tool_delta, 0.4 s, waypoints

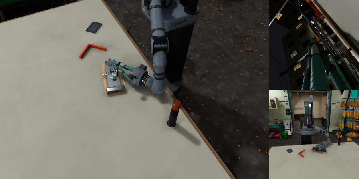R -128 953 882, -83 -3 56, -3 100 2, 15. Base. Camera 1025, -1 81 59, 100 2 0

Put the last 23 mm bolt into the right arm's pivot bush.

R500496494500500500506
